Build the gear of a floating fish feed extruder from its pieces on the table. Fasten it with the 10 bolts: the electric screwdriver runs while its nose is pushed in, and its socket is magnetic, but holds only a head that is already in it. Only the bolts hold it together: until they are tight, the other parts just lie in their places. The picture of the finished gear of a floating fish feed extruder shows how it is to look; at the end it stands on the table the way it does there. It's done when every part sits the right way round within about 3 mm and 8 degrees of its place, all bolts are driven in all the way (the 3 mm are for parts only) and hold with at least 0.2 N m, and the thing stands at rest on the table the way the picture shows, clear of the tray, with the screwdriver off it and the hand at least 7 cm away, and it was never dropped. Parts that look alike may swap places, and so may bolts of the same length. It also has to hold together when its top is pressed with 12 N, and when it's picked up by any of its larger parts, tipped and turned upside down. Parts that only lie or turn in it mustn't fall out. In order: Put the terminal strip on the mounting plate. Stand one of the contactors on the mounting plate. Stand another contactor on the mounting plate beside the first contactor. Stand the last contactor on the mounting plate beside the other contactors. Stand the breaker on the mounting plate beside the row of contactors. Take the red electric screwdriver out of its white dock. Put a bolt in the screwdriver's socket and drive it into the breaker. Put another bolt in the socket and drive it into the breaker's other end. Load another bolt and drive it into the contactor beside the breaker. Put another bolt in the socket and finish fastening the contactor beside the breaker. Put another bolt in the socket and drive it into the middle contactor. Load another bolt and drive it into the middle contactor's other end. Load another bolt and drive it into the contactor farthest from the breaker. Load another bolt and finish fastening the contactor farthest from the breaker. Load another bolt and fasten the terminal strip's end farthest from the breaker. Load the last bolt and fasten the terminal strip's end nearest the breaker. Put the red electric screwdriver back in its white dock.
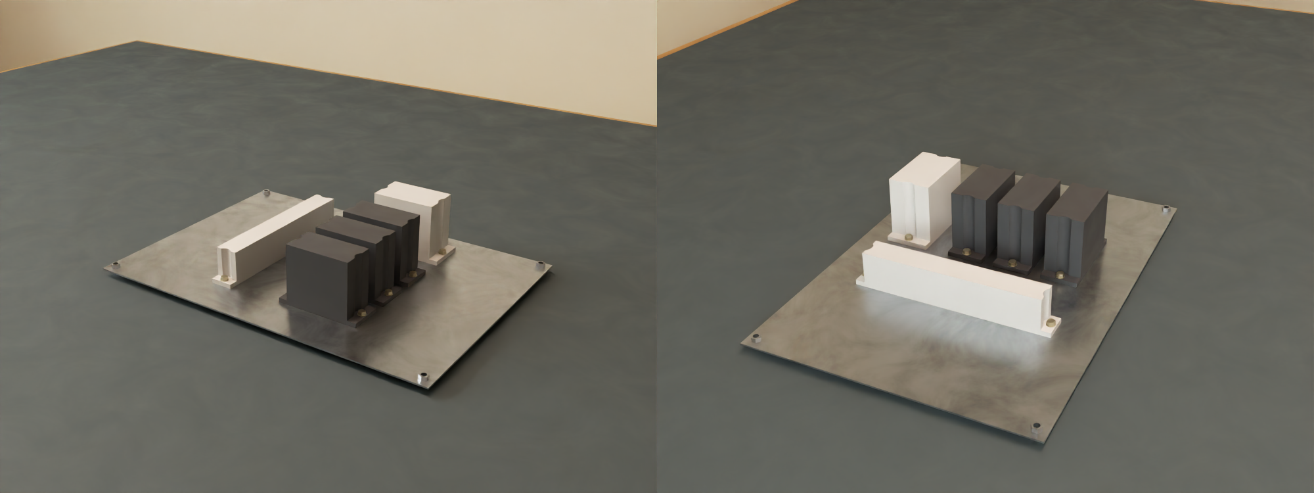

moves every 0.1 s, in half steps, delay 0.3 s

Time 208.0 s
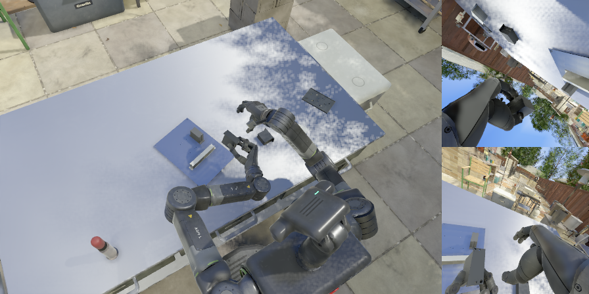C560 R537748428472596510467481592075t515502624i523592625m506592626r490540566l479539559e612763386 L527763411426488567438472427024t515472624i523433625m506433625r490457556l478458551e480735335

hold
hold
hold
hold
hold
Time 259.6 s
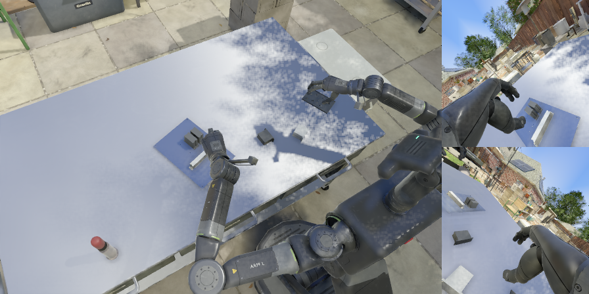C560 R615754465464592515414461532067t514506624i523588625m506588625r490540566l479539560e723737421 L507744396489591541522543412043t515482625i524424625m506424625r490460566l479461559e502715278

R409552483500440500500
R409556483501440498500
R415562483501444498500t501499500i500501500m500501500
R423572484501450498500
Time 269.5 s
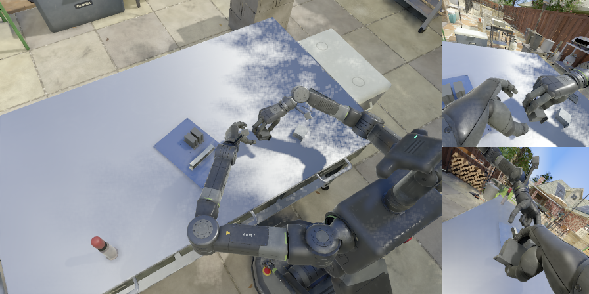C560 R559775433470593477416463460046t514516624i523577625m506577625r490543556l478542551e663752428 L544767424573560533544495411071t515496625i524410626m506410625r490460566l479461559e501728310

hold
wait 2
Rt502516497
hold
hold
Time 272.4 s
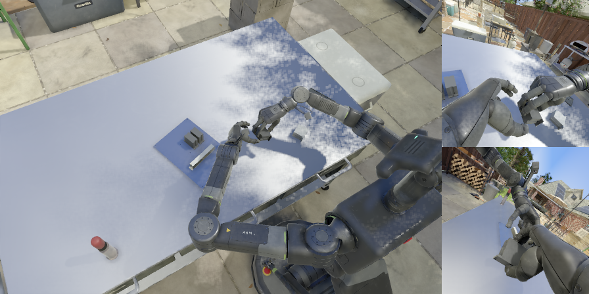C560 R559775433470593477416463460047t515516624i523577625m506577625r490543556l478542551e663752428 L547769426576557533544493411073t515497625i524409626m506409625r490460566l479461559e502731313

L526516509
hold
hold
L503498499
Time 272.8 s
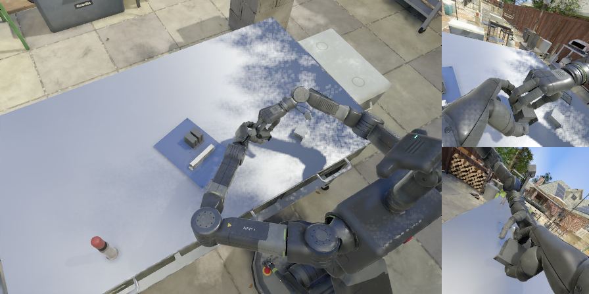C560 R559775433470593477416463460047t515516624i523577625m506577625r490543556l478542551e663752428 L555774429576557533544493410073t515497625i524409626m506409625r490460566l479461559e503734318

Lt500498500i500503500m500503500
Rt500516497 Lt500492500i500508500m500509500
Lt500489500i500511500m500512500
Lt500489500i500510500m500510500
Lt500497500i500505500
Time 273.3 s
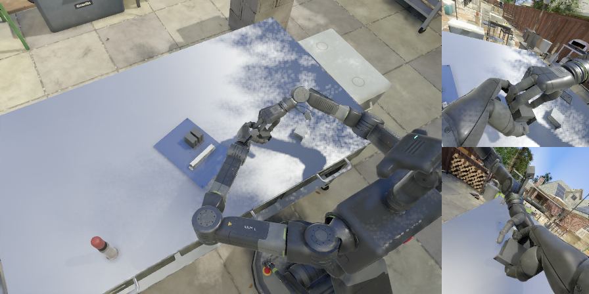C560 R559775433470593477416463460047t515516624i523577625m506577625r490543556l478542551e663752428 L556775430576557533544493410072t515497625i524410626m506410625r490460566l479461559e504735319

Lt500502500i500499500m500499500
Lt500496499i499503499m500503499
Lt501489499i499506500m500506499r500500497l500500497
Lt501485498i499509499m500509498
Lr500500497
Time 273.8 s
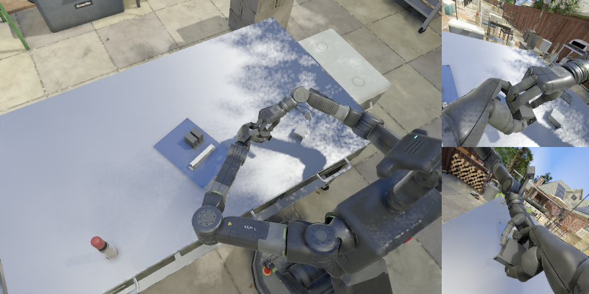C560 R559775433470593477416463460046t514516624i523577625m506577625r490543556l478542551e663752428 L556775430576557533544493410054t515488625i524419626m506419626r490460566l479461559e504735319

Lt501485498i500510499m500510498r500500497l501500498
Rt501516498 Ll501499498
Lr500500497l501499498
Lr500500497l500500498
Li499509499l500500498
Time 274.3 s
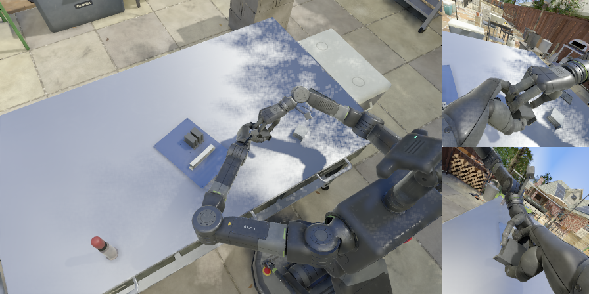C560 R559775433470593477416463460046t515516624i523577625m506577625r490543556l478542551e663752428 L556775430576557533544493410049t515485624i524421625m506421625r490460561l479460556e504735319

Lr500499498l500500498
Lr500499498l500499498
Lt500485498
Lr500499499
Rt500510499i499495500m500495499 Ll500499499
Rt500502500i500499500m500499500 Lt501485498r499499499
Rt500499500i500501500m500501500 Lr499499499
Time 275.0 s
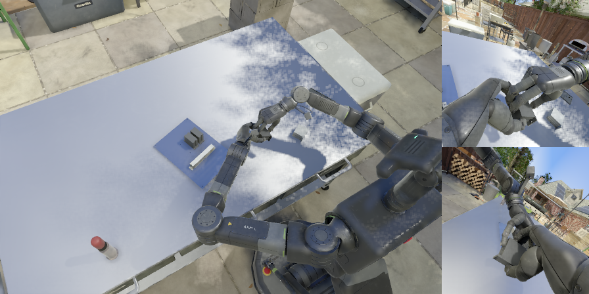C560 R559775433470593477416463460046t515516624i523577625m506577625r490543556l478542551e663752428 L556775430576557533544493410049t515485624i524421626m506421625r490459557l479459552e504735319

Rt500499500i500501500m500502500 Lr499498499
Rt500498500i500502500m500502500
Rt500498500i500503500m500502500 Lr500499500
Rt500493500i500507500m500507500r500499502l500499502
Ri500507500r500499504l500499503
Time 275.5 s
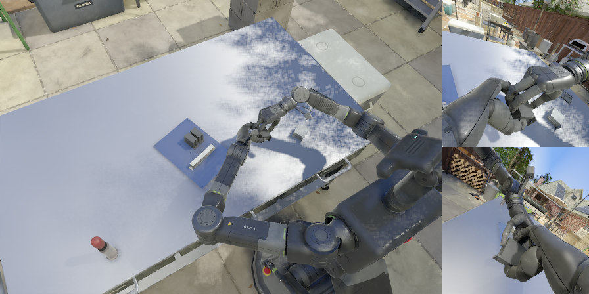C560 R559775433470593477416463460050t516514625i523579625m506579625r490543556l478542551e663752428 L556775430576557533544493410049t515485624i524421626m506421625r490457556l478458551e504735319

Rm500505500l501498506
Rr500499506l500499504
R504490501l500500503
R511468506r500499504l500500502 Lt502485498
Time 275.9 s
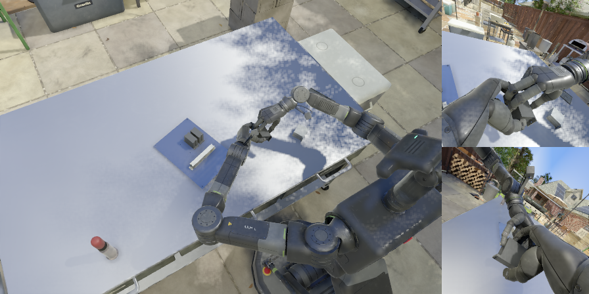C560 R559775433470593477416463460063t515508625i524586625m506586625r490542559l478541553e663752428 L556775430576557533544493410049t515486624i524422626m506421625r490457556l478458551e504735319

R519446513500502500500
R531430519500504500500r500499502l501499502e525466519
R548428527500512500500 L500498500
R572444536502528501500 L498498499499500502500
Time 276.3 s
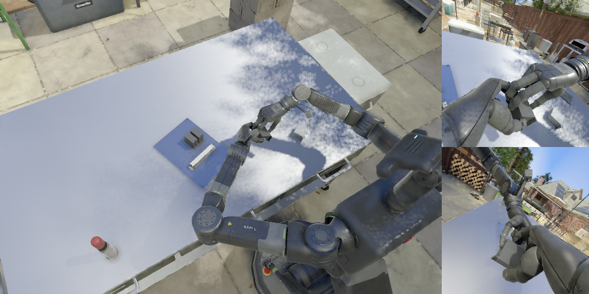C560 R560772434470593477416463460065t516506625i524587625m507587625r490541564l478540557e663751429 L556775430576557533544493410049t515486624i524422626m506422625r490457556l478458551e504735319

R593460543504544501500l500500501 L486496497495498507500e497484501
R604470547504552501500 L461492497490496516500
R605468545504552501500 L434488496483492526500
R601472544504552501500 L411490494475490534500
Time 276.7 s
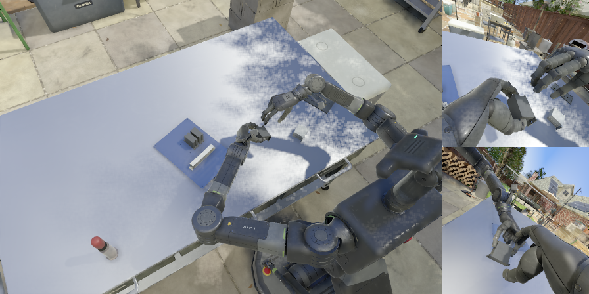C560 R571760440467593482412463471065t516506625i524587625m507587625r491540566l479539559e673746432 L555775430575557533544493410049t515486624i524422626m506422625r490457556l478458551e504735319

R599472545504554501500 L396490495473488539500
R599472545504554501500 L389490497473488541500
R601472546504554501500 L389490497472488543500e500454523
R601472546504552501500 L391490496470488543500
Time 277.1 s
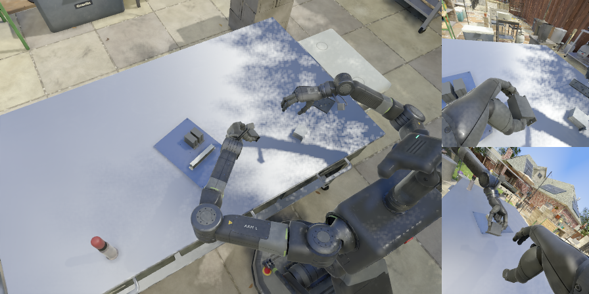C560 R591754450463593498407463503065t516506625i524587625m506587625r491540566l479539560e699742430 L541775429561574528550491414049t515486624i524422626m506422625r490457556l478458551e502728319

R601470546504554501500e583460461 L391492496470488543500
R599470545504554501500 L391492496470488543500
R595472544504550501500 L392492498472488543500t500485498
R582478539504544501500 L392494498473488541500
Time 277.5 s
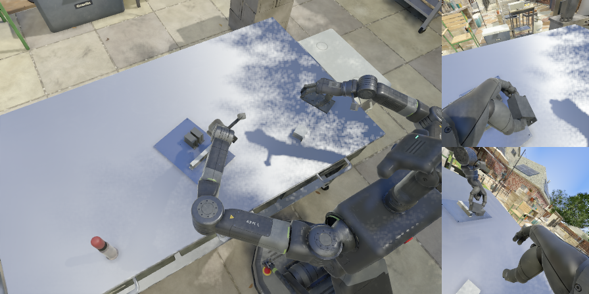C560 R611749460464592514415461535065t516506625i524587625m506587625r491540566l479539560e719736424 L518774428536592516560490420049t516486624i524422626m506422625r490457556l478458551e502720322

R562482530502534501500 L392502500473490541500
R535488516503520499500 L392514500473490539500e524490557
R515494505501508498500 L405530499477490534500t501485498
L430550499484492526500
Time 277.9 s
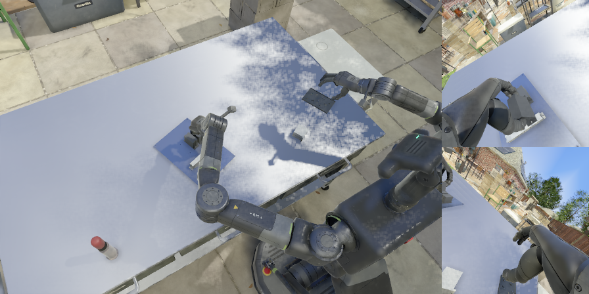C560 R629744468469591527431459560065t516506625i524587625m506587625r491540566l479539560e732729416 L495774427508600499568494427049t515486624i524422626m506422625r490457556l478458551e505715330

L458566498490496516500
L482572498
L497560497
L501540498
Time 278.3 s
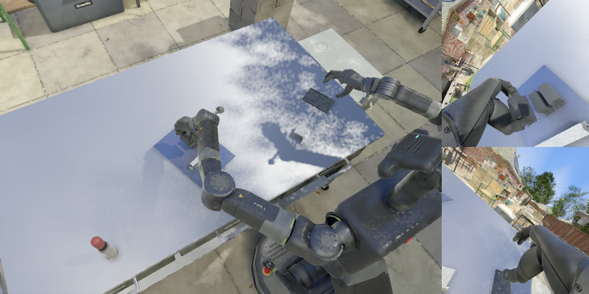C560 R632743470471591529435459564065t516506625i524587625m506587625r491540566l479539560e734728414 L477781427488598485573498432049t515486624i524422626m506422625r490457556l478458551e509715340

L500520500
L502510501
L503506499
hold
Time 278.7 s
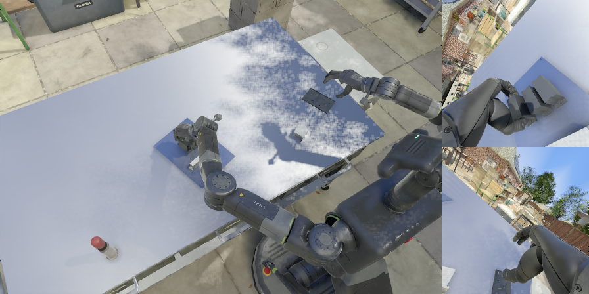C560 R632743470472591529435459564065t516506625i524587625m506587625r491540566l479539560e734728414 L475791427487598484573499432049t515486624i524422626m506422625r490457556l478458551e511722343

hold
hold
hold
hold
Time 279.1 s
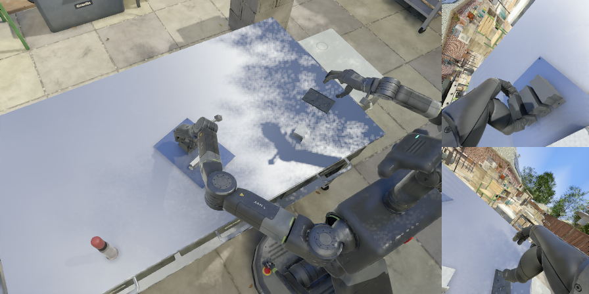C560 R632743470472591529435459564065t516506625i524587625m506587625r491540566l479539560e734728414 L476793427486598484573499432049t515486624i524422626m506422625r490457556l478458551e512723343

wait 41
Lm499508498
hold
hold
hold
hold
hold
hold
hold
hold
hold
hold
hold
L499498497t500485498
L498504499502500501500
L496508499504500501500
L499508497m500509498
L499504497
L501504498
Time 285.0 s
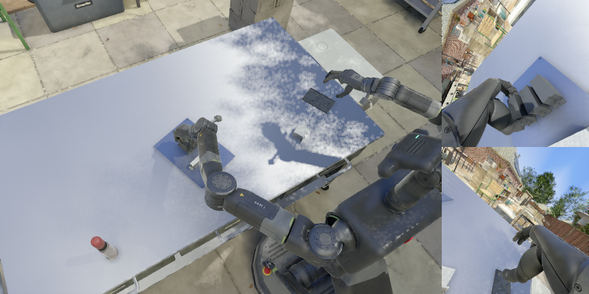C560 R632743470472591529435459564065t516506625i524587625m506587625r491540566l479539560e734728414 L475794427486598485573500432049t515486624i524422626m506422625r490457556l478458551e512723343

L500504500
L501504498
L501502498
Lm500508498
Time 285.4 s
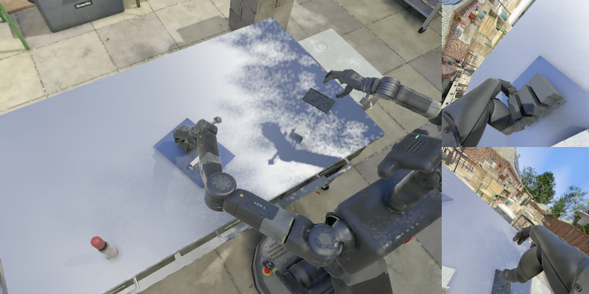C560 R632743470472591529435459564065t516506625i524587625m506587625r491540566l479539560e734728414 L475795427486598486573501432049t515486624i524422626m506422625r490457556l478458551e512724343

hold
hold
hold
hold
hold
hold
hold
hold
hold
Lt501485498
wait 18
Lt502486498
hold
hold
hold
hold
hold
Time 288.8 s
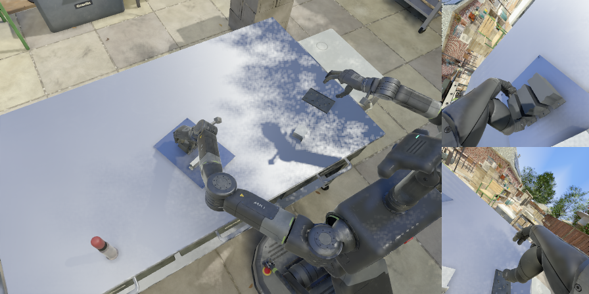C560 R632743470472591529435459564065t516506625i524587625m506587625r491540566l479539560e734728414 L475796427486598486573501432049t515486624i524422626m506422625r490457556l478458551e512725343

hold
hold
hold
Lt501486499
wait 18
Lt500488499i499507499m500506499
Lt500496500i500503500m500502500
Lt500501500i500499500m500499500
Lt500501500i500499500m500499500
Lt500502500i500498500m500498500
Lt500502500i500498500m500498500
Lt500505500i500494500m500495500r500501501l500500501
Lt500506500i500493500m500493500r500502503l500502504
Lr500503505l500501503
Lr500501506l501502505
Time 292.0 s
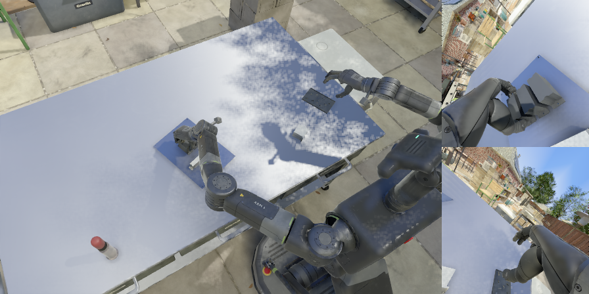C560 R632743470472591529435459564065t516506625i524587625m506587625r491540566l479539560e734728414 L475796427486598486573501432055t515489625i524419626m506419625r490457556l478458551e512725343

L499494497l500500503
L499476497r500501503l500500503e496482499
L501452498r500500502l500500502
L500436500r500500502
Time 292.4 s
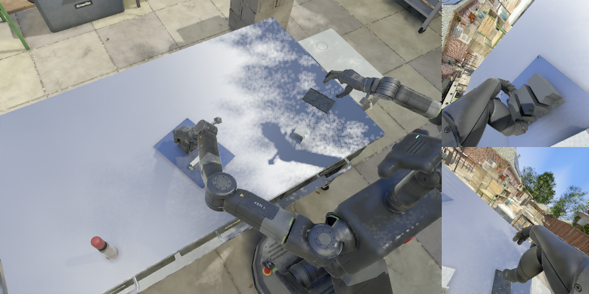C560 R632743470472591529435459564065t516506625i524587625m506587625r491540566l479539560e734728414 L475796427486598486573501432067t515494625i524412626m506412625r490460562l478460556e512725343

L502436501r500500502
L501456498l501500501
hold
Ll500501501
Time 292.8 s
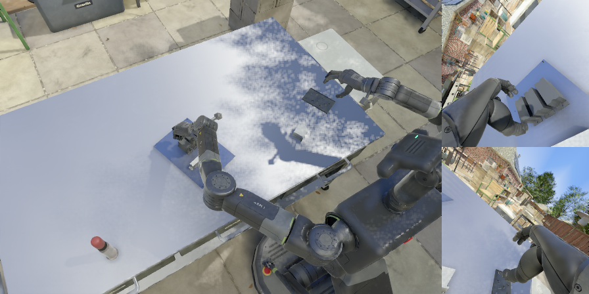C560 R632743470472591529435459564065t516506625i524587625m506587625r491540566l479539560e734728415 L475787427486598486573501432067t515494625i524412626m506412625r490460565l478460558e511720342

Ll500501501
hold
hold
hold
hold
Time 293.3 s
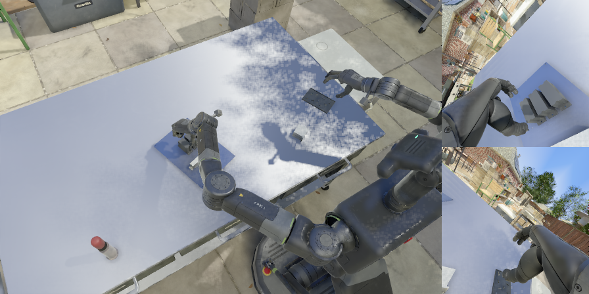C560 R632743470472591529435459564065t516506625i524587625m506587625r491540566l479539560e734728415 L475783427486598486573501432067t515494625i524412626m506412625r490460566l479461560e510718341

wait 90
R499500496 L501494496
R496520488500498500500 L508478488504506501500
R491544478498494499500 L518458479508512501500
R485568463499488497500 L535438461516520502500
R482584454499484497500 L550428448522526503500e459466393
R480594448497482497500 L560424436527532503500
R479598450497484497500t499499500i500501500m500501500 L566426432527534503500
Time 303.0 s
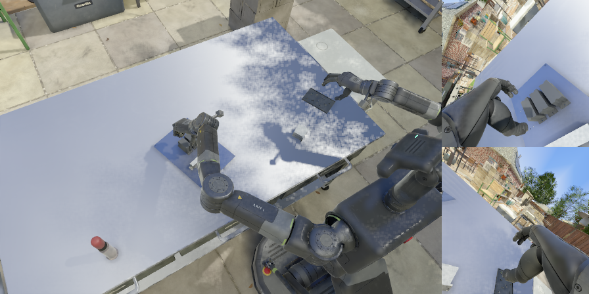C560 R631748468471592528434460563065t516506625i524587625m506587625r491540566l479539560e734729414 L477780426485598489571503429067t515494625i524412626m506412625r490460566l479461560e508716337

R479602452499486497500e493530495 L567424428527536501500
R481604457499488497500t500498500i500502500m500502500 L567426428527538501500
R489590471499490497500 L567426430527538501500
R494576481t500499500 L566428432527536503500
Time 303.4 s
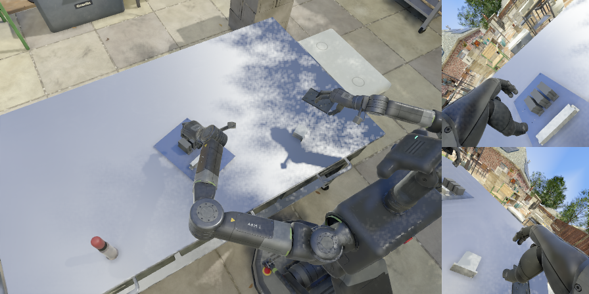C560 R627766459470593524426462556066t515506625i524587625m507587625r491540566l479539560e735733412 L487766415482598508555517418067t515494625i524412626m506412625r490460566l479461560e500711314

R496544492500498500500 L557436441525532502500
R498518495 L546450453519526500500
L526470473511516500500
L512486489
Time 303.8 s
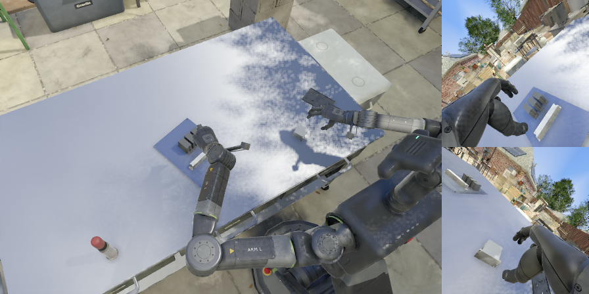C560 R624784453470593521422464551069t515505625i524589625m507589625r491540566l479539560e733740411 L500751403485594531534534412067t515494625i524412626m506412625r490460566l479461560e500711290

hold
hold
L500500500500500500500
hold
